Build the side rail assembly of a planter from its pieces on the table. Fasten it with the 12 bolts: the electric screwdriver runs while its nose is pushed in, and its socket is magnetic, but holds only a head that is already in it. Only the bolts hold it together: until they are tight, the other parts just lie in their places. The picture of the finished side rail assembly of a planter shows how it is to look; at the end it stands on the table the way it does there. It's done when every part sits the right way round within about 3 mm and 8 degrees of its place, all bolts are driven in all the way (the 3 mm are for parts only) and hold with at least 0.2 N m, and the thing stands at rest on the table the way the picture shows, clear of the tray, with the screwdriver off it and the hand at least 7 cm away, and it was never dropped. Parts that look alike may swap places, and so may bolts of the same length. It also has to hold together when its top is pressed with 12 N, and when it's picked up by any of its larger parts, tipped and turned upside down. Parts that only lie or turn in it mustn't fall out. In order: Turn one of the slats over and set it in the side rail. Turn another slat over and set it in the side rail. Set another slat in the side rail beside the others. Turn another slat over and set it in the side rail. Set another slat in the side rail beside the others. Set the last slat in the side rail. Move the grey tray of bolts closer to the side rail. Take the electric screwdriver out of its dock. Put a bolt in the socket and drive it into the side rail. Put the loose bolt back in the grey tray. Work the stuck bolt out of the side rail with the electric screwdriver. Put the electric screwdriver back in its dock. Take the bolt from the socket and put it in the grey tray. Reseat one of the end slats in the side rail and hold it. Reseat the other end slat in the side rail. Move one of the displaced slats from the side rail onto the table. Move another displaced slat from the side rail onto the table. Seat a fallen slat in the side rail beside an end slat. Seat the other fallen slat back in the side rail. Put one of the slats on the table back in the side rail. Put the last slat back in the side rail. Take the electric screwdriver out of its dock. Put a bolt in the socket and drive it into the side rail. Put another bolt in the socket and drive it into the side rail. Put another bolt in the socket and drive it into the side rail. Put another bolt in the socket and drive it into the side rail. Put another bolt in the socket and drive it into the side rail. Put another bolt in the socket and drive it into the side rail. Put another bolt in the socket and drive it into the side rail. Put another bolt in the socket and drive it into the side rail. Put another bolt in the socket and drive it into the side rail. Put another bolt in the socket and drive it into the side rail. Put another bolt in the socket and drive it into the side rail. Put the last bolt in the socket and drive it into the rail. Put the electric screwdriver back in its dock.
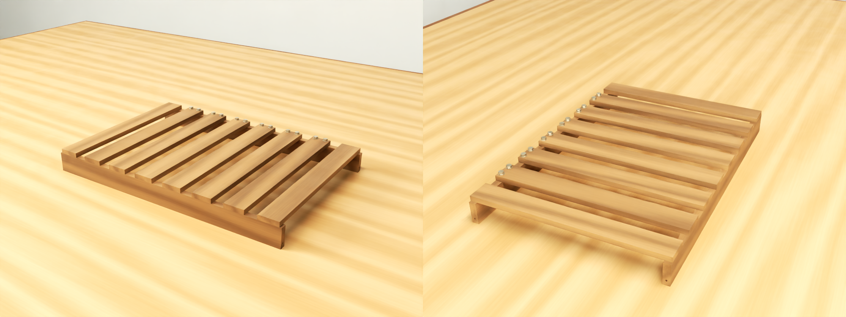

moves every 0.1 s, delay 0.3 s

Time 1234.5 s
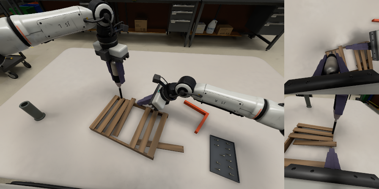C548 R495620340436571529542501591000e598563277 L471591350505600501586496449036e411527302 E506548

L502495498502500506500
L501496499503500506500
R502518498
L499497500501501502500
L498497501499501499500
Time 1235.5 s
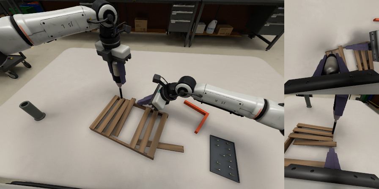C548 R495620340436572529542501591000e598563277 L472591350502600503586499450036e412527302 E506548

L503495499498500495500
L504495499499500498500
L504495499501500502500
L504496498503500505500
L503496499503500505500
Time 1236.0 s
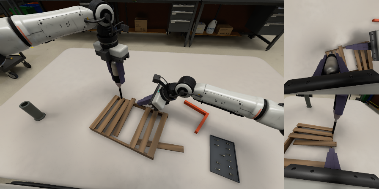C548 R495620340436572529542501591000e598563277 L471591350505600502586497449036e411528302 E506548

L502496500503500506500
L501497500502500505500
L499497500501500502500
L498498501500500499500
L498497501498501495500
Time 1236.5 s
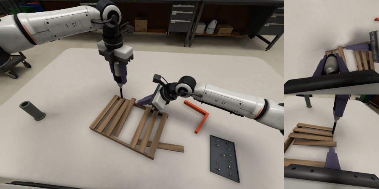C548 R496620340436572529542500591000e598563277 L473591350499600504586503450036e414526303 E506548

L499496501497501493500
L500496500497500491500e489501496
L501496500497500491500
hold
L504496499498500495500
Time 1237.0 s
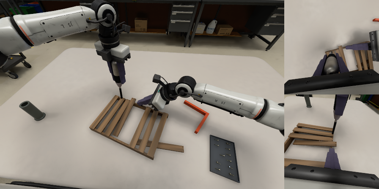C548 R495620340436572529542501591000e598563277 L472591350503600502586498449036e412527302 E506548

L504496498500499498500
L504496498501499501500
L504496498502500504500
L503496499503500506500
L502496500503500506500
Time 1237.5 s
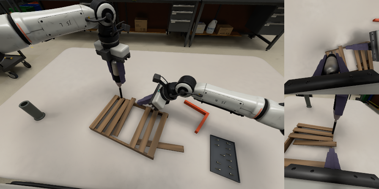C548 R495620340436572529542501591000e598563277 L472590350503600503586499450036e412526302 E506548

L500497500501501503500
L499497501499501498500
L499497501499500497500
hold
hold
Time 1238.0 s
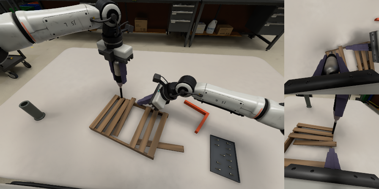C548 R495619340436572529542501591000e598562277 L473590350500600504586502450036e414525303 E506548

hold
hold
hold
hold
hold
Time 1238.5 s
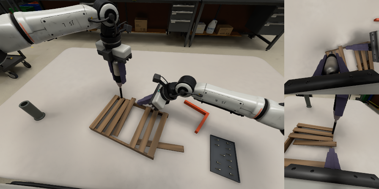C548 R495620340436572529542501591000e598563277 L473590350501600503587500450036e413526302 E506548

hold
hold
hold
hold
hold
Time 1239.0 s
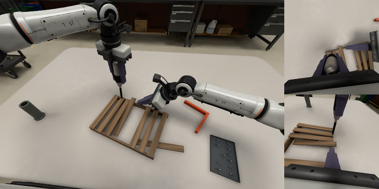C548 R495620340436572529542501591000e598563277 L473590350501600503587500450036e413526302 E506548

hold
hold
hold
hold
hold
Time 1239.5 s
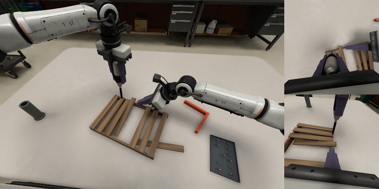C548 R495620340436572529542501591000e598563277 L473590350501600503587500450036e413526302 E506548

hold
hold
hold
hold
hold
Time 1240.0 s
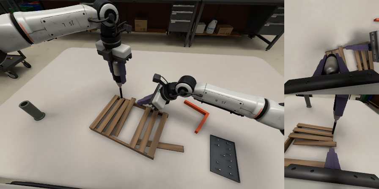C548 R495620340436572529542501591000e598563277 L473590350501600503587500450036e413526302 E506548

hold
hold
hold
hold
hold
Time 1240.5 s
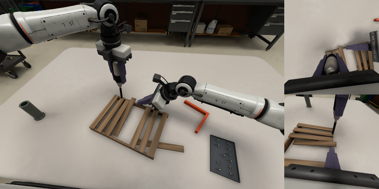C548 R495620340436572529542501591000e598563277 L473590350501600503587500450036e413526302 E506548

hold
hold
hold
hold
hold
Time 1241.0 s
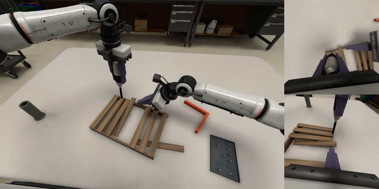C548 R495620340436572529542501591000e598563277 L473590350502600503587500450036e413526302 E506548

hold
hold
hold
hold
hold
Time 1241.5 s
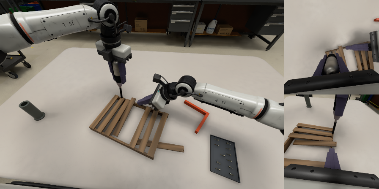C548 R495620340436572529542501591000e598563277 L473590350501600503587500450036e413526302 E506548

hold
hold
hold
hold
hold
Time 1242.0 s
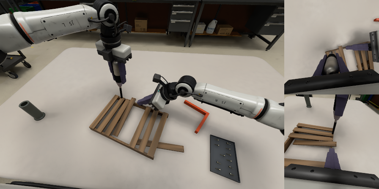C548 R496620340436572529542501591000e598563277 L473590350501600503587500450036e413526302 E506548

hold
hold
hold
hold
hold
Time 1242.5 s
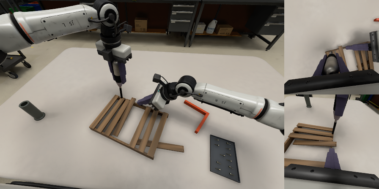C548 R495620340436572529542501591000e598563277 L473590350501600503587500450036e413526302 E506548

hold
hold
hold
hold
hold
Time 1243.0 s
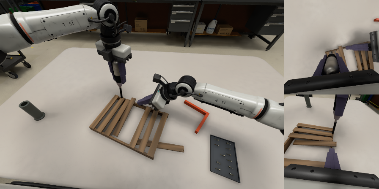C548 R496620340436572529542501591000e598563277 L473590350502600503587500450036e413526302 E506548

hold
hold
hold
hold
hold
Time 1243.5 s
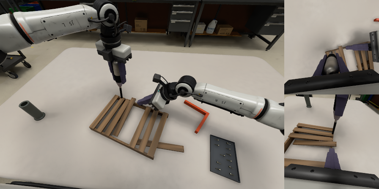C548 R496620340436572529542501591000e598562277 L473590350501600503587500450036e413526302 E506548

hold
hold
hold
hold
hold
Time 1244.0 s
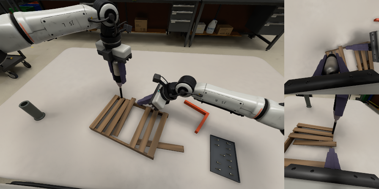C548 R496620340436572529542501591000e598562277 L473590350501600503587500450036e413526302 E506548

hold
hold
hold
hold
hold
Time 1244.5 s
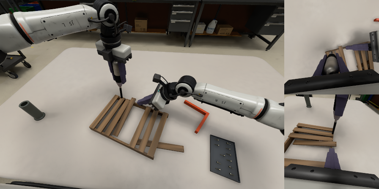C548 R496620340436572529542501591000e598562277 L473590350501600503587500450036e413526302 E506548

hold
hold
hold
hold
hold
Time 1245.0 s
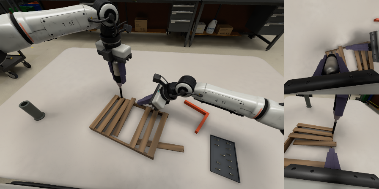C548 R496620340436572529542501591000e598563277 L473590350502600503587500450036e413526302 E506548

hold
hold
hold
hold
hold
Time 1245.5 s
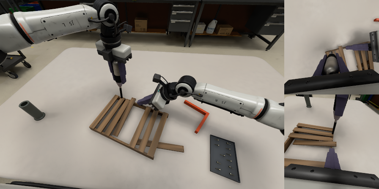C548 R496620340436572529542501591000e598562277 L473590350501600503587500450036e413526302 E506548

hold
hold
hold
hold
hold
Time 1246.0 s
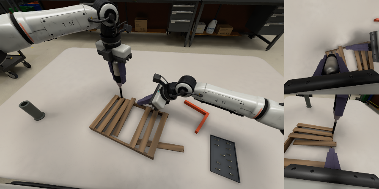C548 R496620340436572529542501591000e598562277 L473590350502600503587500450036e413526302 E506548

hold
hold
L501496499501500501500
L501496499501500502500
L500496500499501498500
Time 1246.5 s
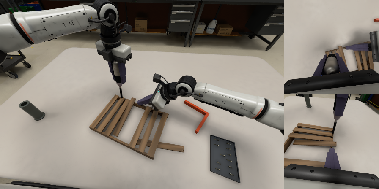C548 R496620340436572529542501591000e598562277 L473590350502600503587500450036e413526302 E506548

L498496501497501494500
L498496501496500491500
L499496500496500490500
hold
hold
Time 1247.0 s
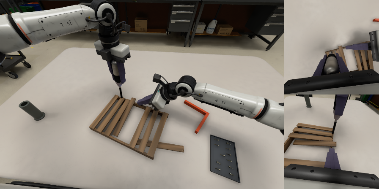C548 R495620340436572529542501591000e598563277 L472590350504600502586497449036e412526302 E506548

L503496498498499496500
L504496498500499500500
L504496498502500503500
L503496499502500505500
L502496500502500506500
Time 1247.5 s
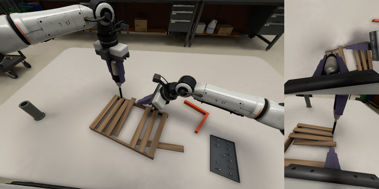C548 R495620340436571529542501591000e598563277 L472590350504600502586497450036e411526302 E506548

L501496500502500505500
L499497500502500503500
L498497501501500500500
L498497501499500497500
L498497501497501494500
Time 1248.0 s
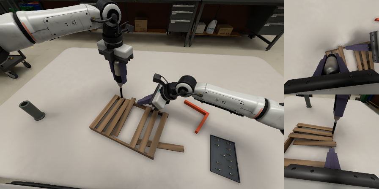C548 R496619340436572529542500591000e598562277 L473590350499600504587502450036e414525303 E506548

L498497501496501491500
L499497501496500490500
hold
hold
L503497499499500496500
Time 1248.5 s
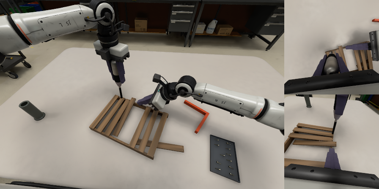C548 R495620340436571529542501591000e598563277 L471590351505600501586496449036e411527302 E506548

L504496498500500499500
L504496498502499503500
L504496498503499505500
L502496499503500506500
L501496500
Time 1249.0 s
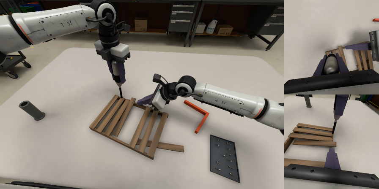C548 R495620340436571529542501591000e598563277 L472590350503600502586498449036e412526302 E506548

L500496500502501503500
L499497500500501500500
L498497501499500497500
L498496501497500494500
L499496501496500491500
